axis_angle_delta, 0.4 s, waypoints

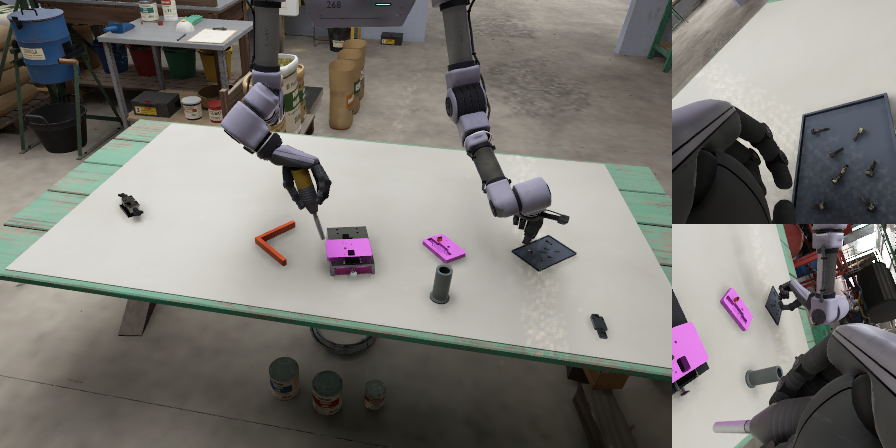R 438 -140 237, 46 22 -86, -27 96 10, 26, tips 14 25 124, 22 66 126, 5 66 125, -12 59 122, -31 61 109. L 357 450 38, 0 0 -100, 83 -56 0, 1, tips 15 -35 108, 22 -58 109, 5 -43 74, -11 -40 66, -27 -38 59. Base. Camera 1363 -162 827, -81 7 -58, 8 100 1

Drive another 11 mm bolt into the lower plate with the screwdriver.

right position: 0.1 0.0 0.1; gripper: 1.1; thumb: 0.6 3.9 -1.6; index: -0.2 -2.6 -1.1; middle: 0.0 -1.3 -0.5; ring: 0.0 0.0 0.0; little: -0.1 0.1 0.0
left position: 0.4 0.6 -2.5; rotation: -0.23 -0.65 -0.73 0.6; gripper: 0.1; thumb: 0.0 0.0 0.0; index: 0.0 0.0 0.0; middle: 0.0 0.0 0.0; ring: 0.0 0.0 -0.1; little: 0.0 0.0 0.0
base: 0.0 0.0 0.0
